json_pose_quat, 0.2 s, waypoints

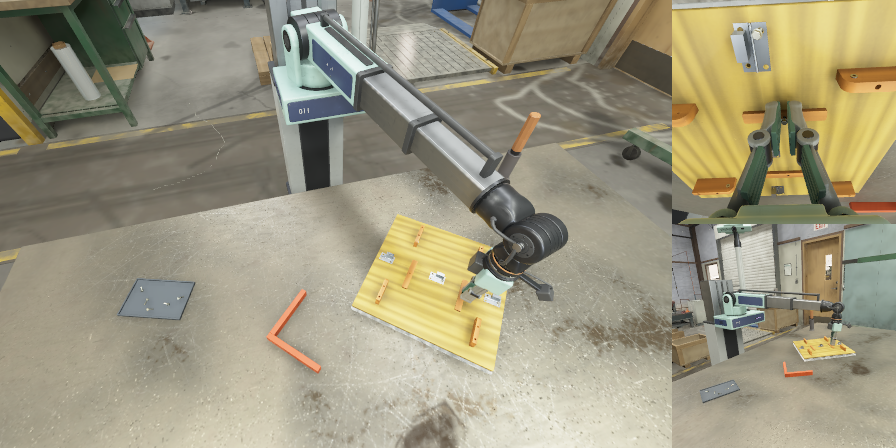R 804 166 40, -9 -11 -99, 74 -67 1, 6. Base. Camera 1029 -201 670, -61 16 -77, 26 96 -1
{"arm": {"position": [0.804, 0.166, 0.040], "rotation": [0.034, 0.913, 0.402, -0.065], "gripper": 0.006}, "base": [0.000, 0.000, 0.000]}

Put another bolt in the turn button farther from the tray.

{"arm": {"gripper": 0.021}}
